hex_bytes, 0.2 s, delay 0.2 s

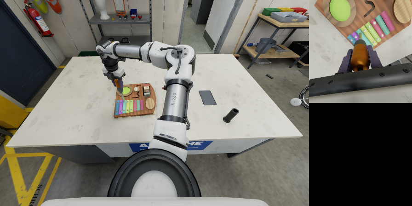R -221 484 518, 1 100 0, 94 -1 -34, 34. Base. Head 0 52. Camera 683, 0 79 62, 100 0 0

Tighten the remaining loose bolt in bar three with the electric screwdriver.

7FE80381B800800800FFF800800800800800
